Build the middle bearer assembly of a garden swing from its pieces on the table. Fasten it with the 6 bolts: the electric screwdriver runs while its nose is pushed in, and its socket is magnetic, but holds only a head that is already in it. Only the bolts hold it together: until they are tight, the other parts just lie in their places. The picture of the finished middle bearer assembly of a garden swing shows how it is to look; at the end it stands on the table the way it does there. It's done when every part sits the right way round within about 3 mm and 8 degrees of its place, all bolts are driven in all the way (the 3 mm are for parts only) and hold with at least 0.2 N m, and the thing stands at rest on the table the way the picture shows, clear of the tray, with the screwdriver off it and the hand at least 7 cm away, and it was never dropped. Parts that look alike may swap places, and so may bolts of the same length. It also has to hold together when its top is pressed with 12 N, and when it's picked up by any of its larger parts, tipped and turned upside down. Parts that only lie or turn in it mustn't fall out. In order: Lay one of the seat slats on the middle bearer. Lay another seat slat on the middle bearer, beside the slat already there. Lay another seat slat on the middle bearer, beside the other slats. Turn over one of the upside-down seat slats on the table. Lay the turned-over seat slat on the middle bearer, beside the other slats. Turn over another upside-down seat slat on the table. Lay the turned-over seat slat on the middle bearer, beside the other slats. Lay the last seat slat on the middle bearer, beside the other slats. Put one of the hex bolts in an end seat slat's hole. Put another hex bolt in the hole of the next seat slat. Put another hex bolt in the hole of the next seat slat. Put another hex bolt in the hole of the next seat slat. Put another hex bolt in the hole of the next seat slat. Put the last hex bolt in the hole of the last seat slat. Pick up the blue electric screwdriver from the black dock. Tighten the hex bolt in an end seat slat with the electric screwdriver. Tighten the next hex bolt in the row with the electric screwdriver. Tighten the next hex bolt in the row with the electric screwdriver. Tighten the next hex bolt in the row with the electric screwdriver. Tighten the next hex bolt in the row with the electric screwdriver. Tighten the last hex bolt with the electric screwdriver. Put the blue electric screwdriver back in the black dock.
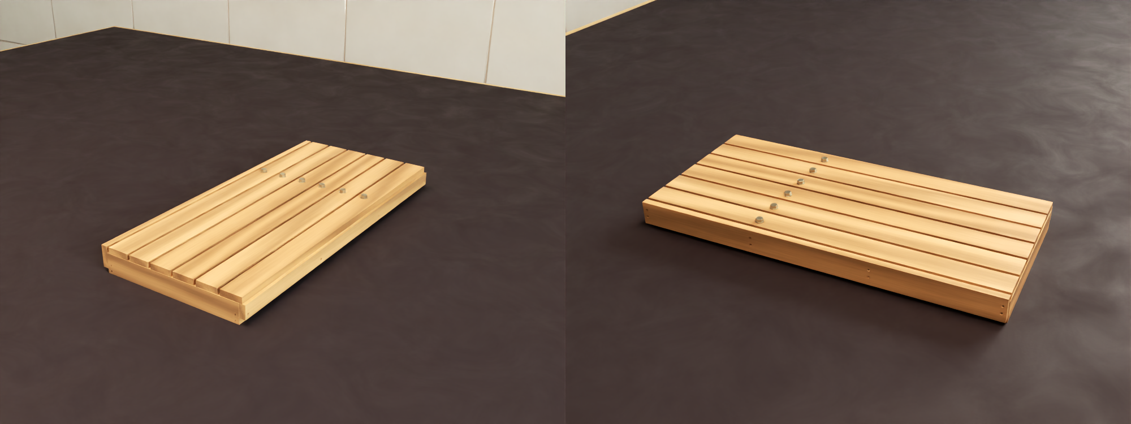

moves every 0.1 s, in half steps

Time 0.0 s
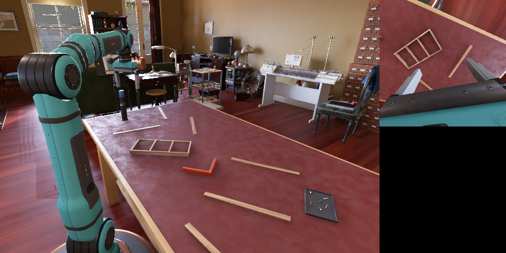C522 R419565538499600500408499540110

R501498497
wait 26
E502512
E505538
E510572
E513599
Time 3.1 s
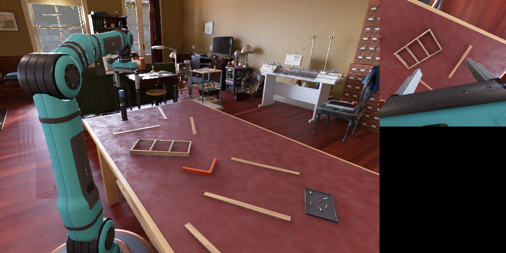C522 R419565538499600500408499540110

E515610
E514599
E510570
hold
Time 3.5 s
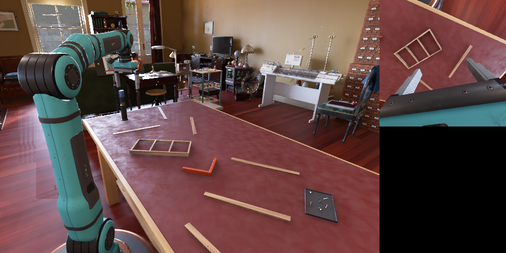C522 R419565538499600500408499540110

hold
hold
hold
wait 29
R505500496500498500500
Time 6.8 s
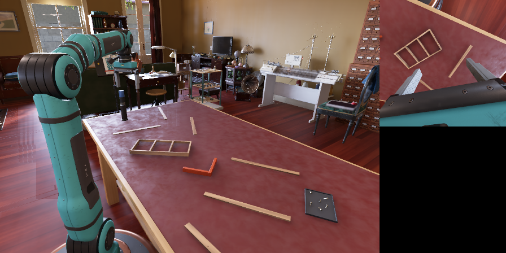C522 R419565538499600500408499540110

R514504492500496500497
R530510485500492500507
R547516478500488500496
R568524470500482500500
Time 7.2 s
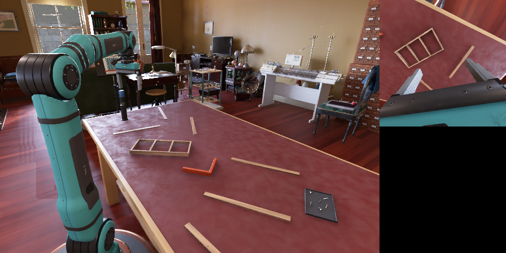C522 R423567537499600500407499536104

R588532466500476500494
R603538462500472500500
R612542457502470499496
R616544453502470499500
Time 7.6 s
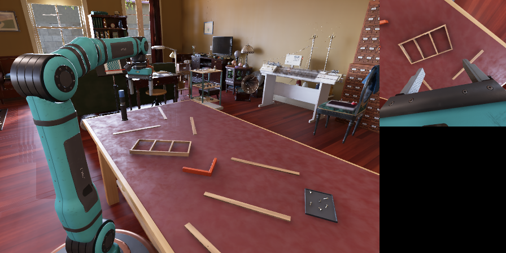C522 R439573531499600500402499521094

R617542453502470498496
R618544454500470498500
R620544457500470498496
R619546457500470498500
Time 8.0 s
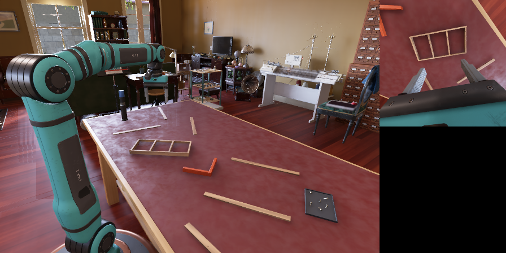C522 R457580524499600501400499505086

R619546457500470498495
R617546456500470498500
R615546455498468498496
R613546456498468498500
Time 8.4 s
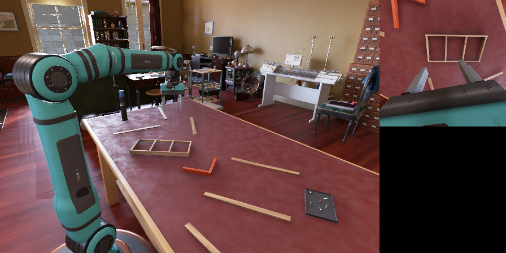C522 R480590516499600501401499484077

R616544455498468498496
R618544455500470498500
R615544453501470498496
R614544456501470498500
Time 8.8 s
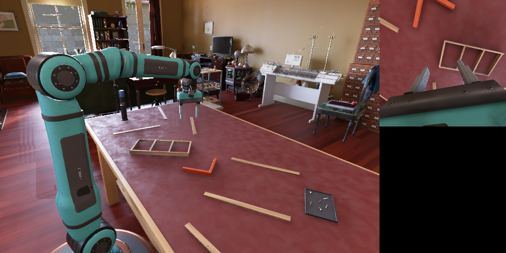C522 R501598508499600501406499466069

R614542456499470497495
R617544457499470497500
R618544456498470499496
R619546454498468499500
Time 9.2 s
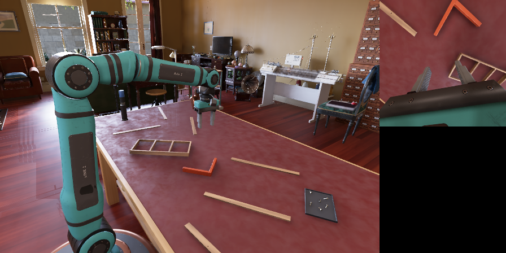C522 R521606501499600501414500450060

R618544453499468497496
R618542455499468497500
R616542455501470498496
R616540457500470500500
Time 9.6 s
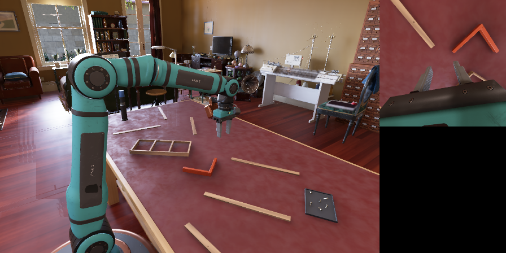C522 R539613494499600501423500436052

R616542455498470499495
R614540456499470499500
R613538456500470497496
R612538455500470497500
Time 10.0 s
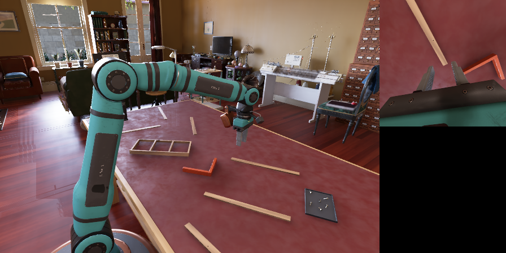C522 R562621485499600501438500422043

R612542455499470498497
R601546459499474498500
R582550465499478498500
R559548474499484498500
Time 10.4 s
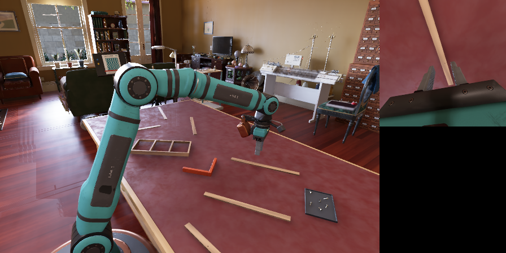C522 R580629478499600500452500412040

R537544484499488498500
R520534492
R507524496
R499514498
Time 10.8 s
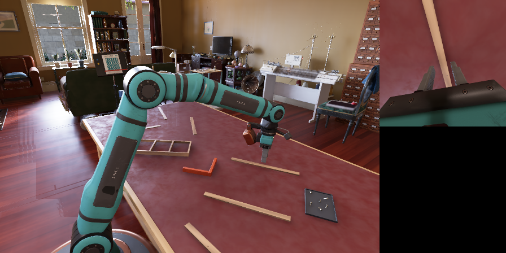C522 R585636476500600500456500410040

hold
hold
hold
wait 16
R498502501
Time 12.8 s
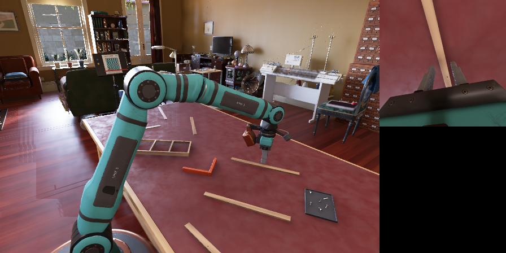C522 R585638476500600500456500410040

R498508501502500499497
R498518501
R497526499502500499497
R496528497
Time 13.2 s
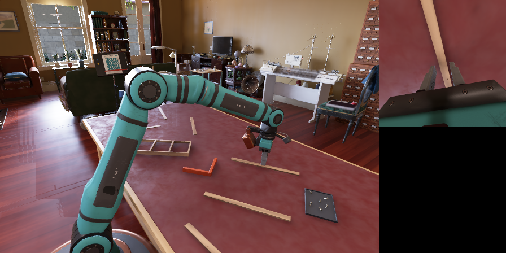C522 R585641476500600501456501410034

R497526499500500500497
R497518499
R498512501500500500497
hold
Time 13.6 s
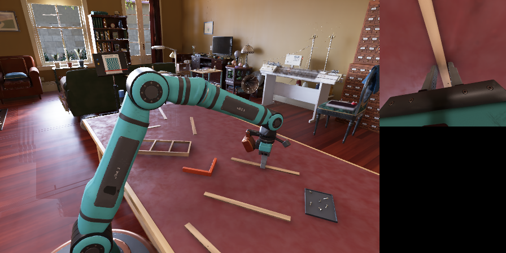C522 R585645476500600501456501410028

hold
R497498499500500500497
hold
R497496499500500500497
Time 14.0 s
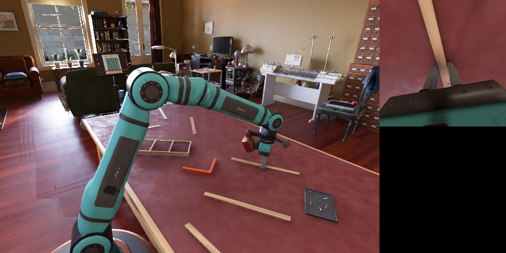C522 R585645476500600501456501410025

hold
R499496498500500500497
hold
R499498498500500500497
hold
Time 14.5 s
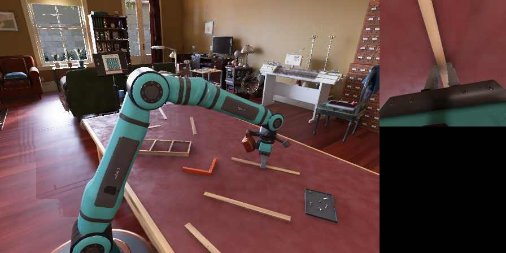C522 R585645476500600501456500410020

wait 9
R497494499
R497486499
R496474500
R494458501
R488444503500498500500
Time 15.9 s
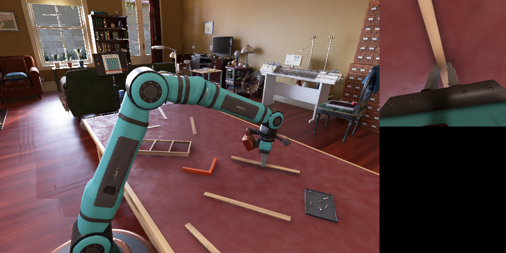C522 R585642476500600500456500410020

R478436504
R460438508498496501500
R437450512498496501500
R416464518496494502500
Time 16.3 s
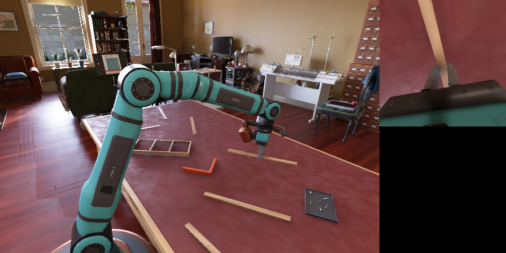C522 R579632478500600500458500409020

R396480522496492502500
R383490527495490502500
R375494529495490502500
R372494530494490502500
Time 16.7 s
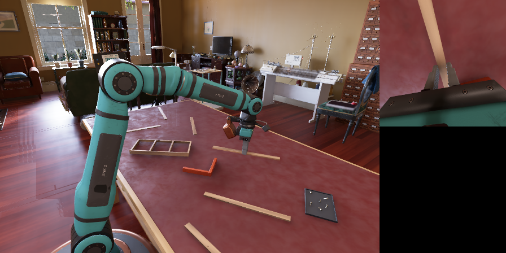C522 R563630482499600497462497408020

R371494532494492502500
R373494532495492504500
R375496531495490504500
R377496529495490504500
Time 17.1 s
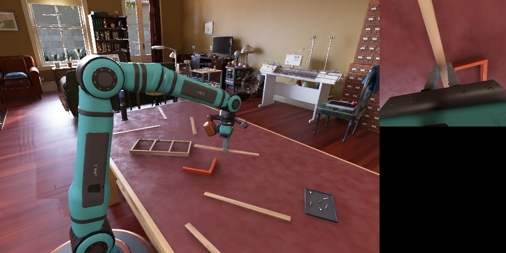C522 R538630488498600493468493406020

R378496527496490501500
R377494529496492501500
R375496530495490504500
R374496533495490504500
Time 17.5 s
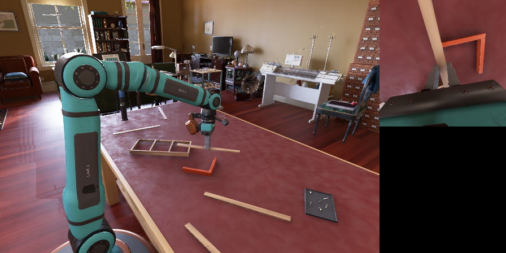C522 R517629493498599490473490404020

R374496533495490504500
R374496533495492503500
R374496531495492503500
R375498529495490503500
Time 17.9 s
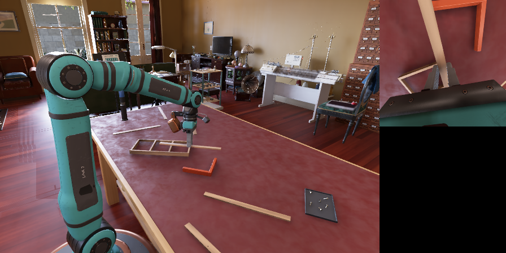C522 R495629499497599486479486403020

R373498528497490503500
R377498529496490503500
R381500530496492503500
R393506528496492503500
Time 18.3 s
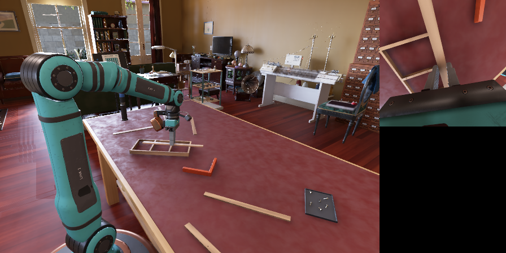C522 R474629504497599483485483403020

R411514524496494503500
R430522518496494503500
R453526512
R473524507
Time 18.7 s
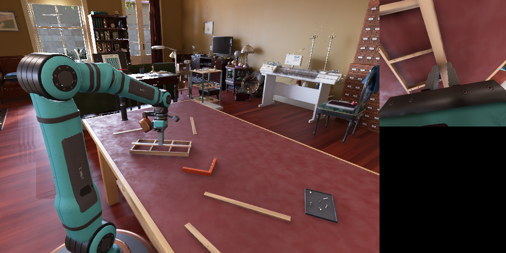C522 R461633507497598481489480403020

R488522501
R496516498
R500512500
hold
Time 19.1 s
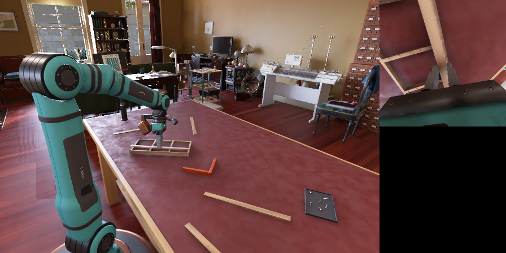C522 R459637508497598481489480403020

hold
hold
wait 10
R498500498
R498504498500500498500
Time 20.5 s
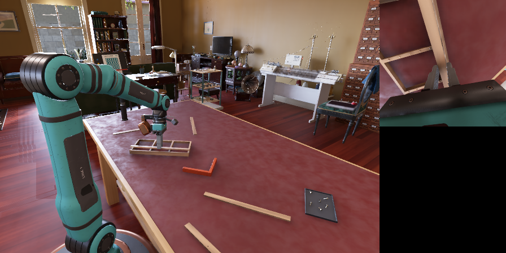C522 R459637508497598481489480403020

R496508498
R496512498
R496514496500498498500
R498510496
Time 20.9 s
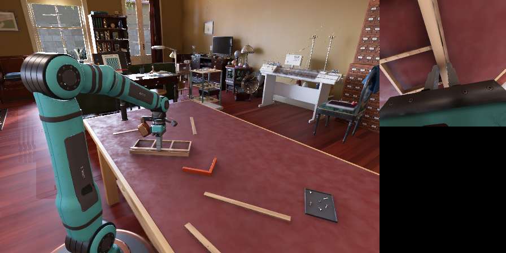C522 R459640508498598480489480403020

R498506498
R500502498500500500500
hold
R500498498
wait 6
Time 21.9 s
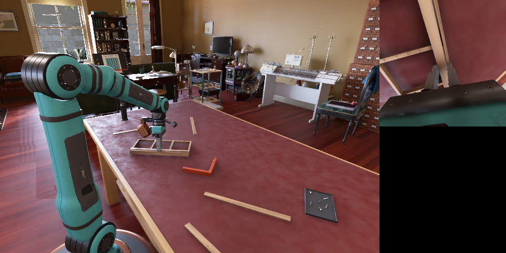C522 R459640508498598480489480403020

R500498498500500500506
hold
hold
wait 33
R498496500
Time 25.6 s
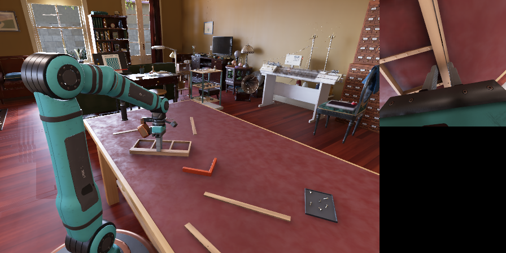C522 R459640507498598480489480403026

R498490498500500500505
R500480498
R502468496
R511462487
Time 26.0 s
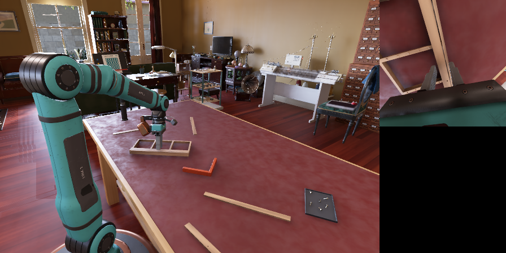C522 R459637507498598480489480403031

R521458475502502500500
R538462458502504500500
R554468442504506500500
R566480428504508500500
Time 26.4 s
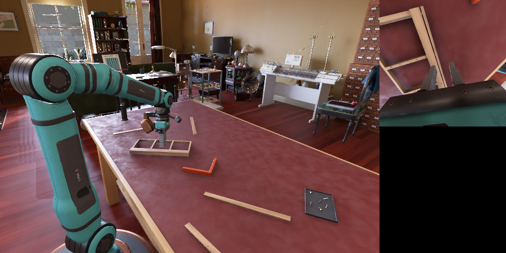C522 R466631500497598482487482403031

R576490418504508499505
R582496412504510497500
R587500408506510497500
R588500406506510497500
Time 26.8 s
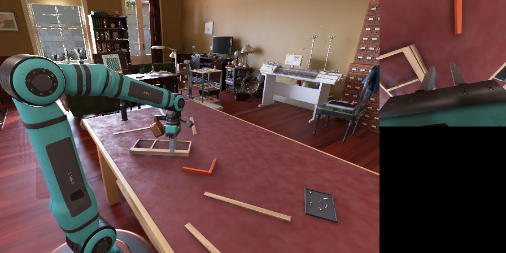C522 R478630487497599485482484403036

R586500405506508497500
R585500403504508497500
R583500402503510497500
R583500403503510497500
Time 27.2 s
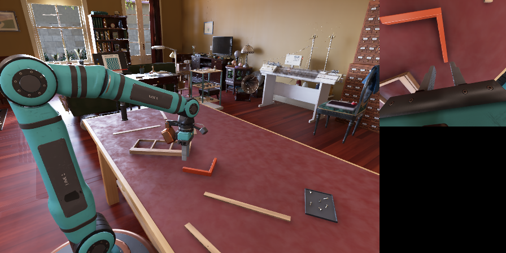C522 R495631469497599489476489404036

R584500406503510497500
R585500408503508497500
R587498410505508496504
R588498408505510496500
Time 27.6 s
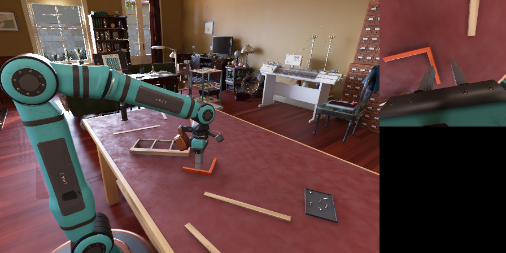C522 R510631453497600493471492405040

R587498407505510496500
R584498406503510497500
R583498407503508497500
R581498406503508497500
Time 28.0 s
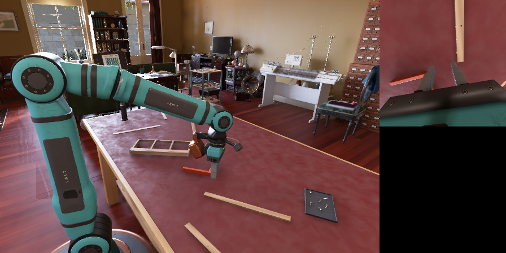C522 R525631437498600496465495406040

R582498404503510497500
R582500405503510497500
R580502408503510497500
R573508420503508497500
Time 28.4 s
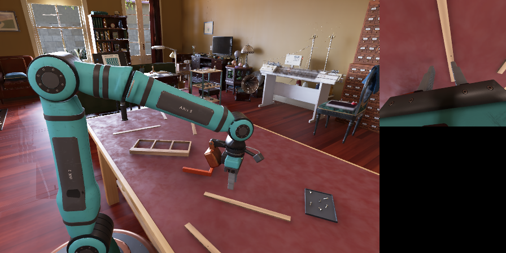C522 R538631423499600498461498408040

R562516432503506497500
R546524451501504497500
R529528467501504497500
R516524482
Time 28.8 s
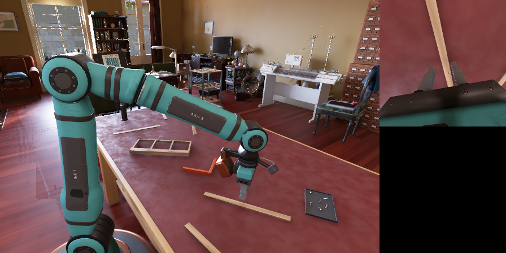C522 R547635413500600500457500410040

R505518491
R500510496
R499506498
hold
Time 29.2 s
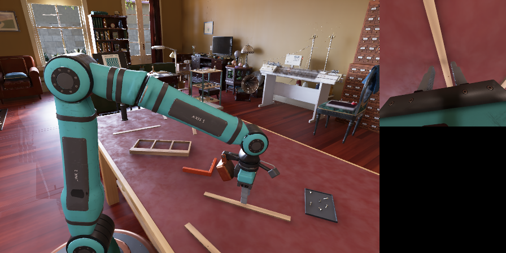C522 R548638412500600500457500410040

hold
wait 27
R496502497
R496510497500500500497
R494520496
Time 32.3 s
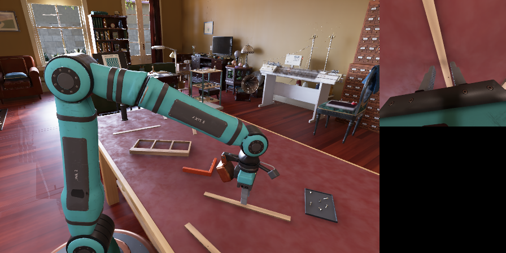C522 R548639412500600500457500410037

R494528496500498500497
R496528495
R496526495500500500497
R496518497500500500500
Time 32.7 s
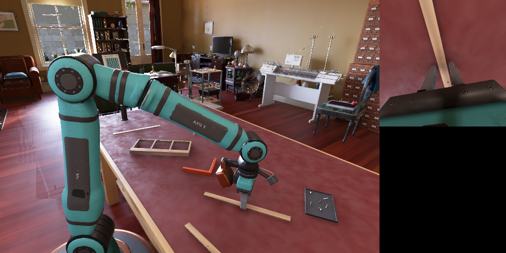C522 R547644411500600500457500410031

R497510499500500500497
R497504499
hold
R497498499502500499497
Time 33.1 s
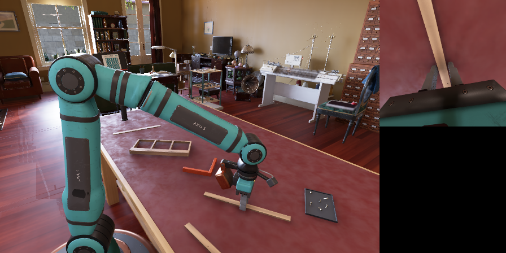C522 R547646411500600500458500409025

hold
R500496500500500500497
hold
R497498499500500500497
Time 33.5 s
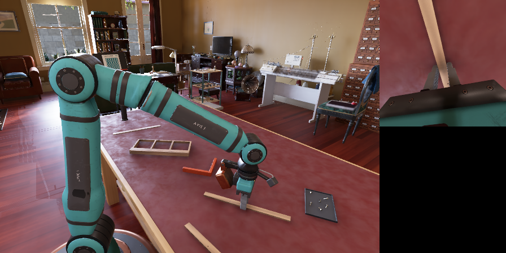C522 R547645411500600500458500409020

R497498499
R497498499500500500497
hold
hold
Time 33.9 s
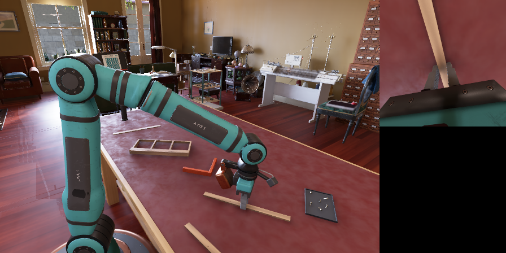C522 R547645411500600500458500409020

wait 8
R497496499
R497490499
R497478499
R497462499
R495448503
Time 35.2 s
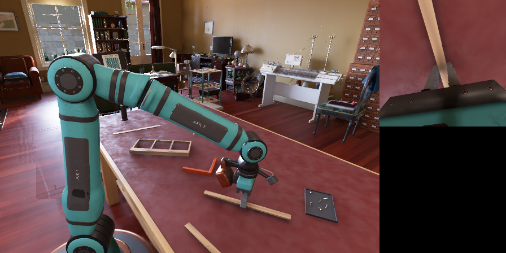C522 R547643411500600500458500409020

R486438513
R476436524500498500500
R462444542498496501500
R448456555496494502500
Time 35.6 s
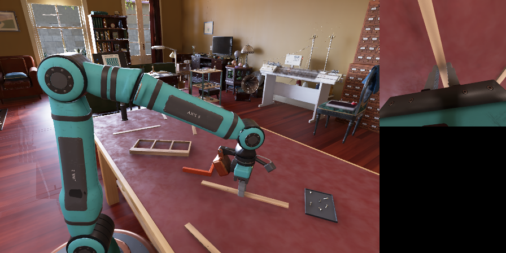C522 R544632415500600500458500409020

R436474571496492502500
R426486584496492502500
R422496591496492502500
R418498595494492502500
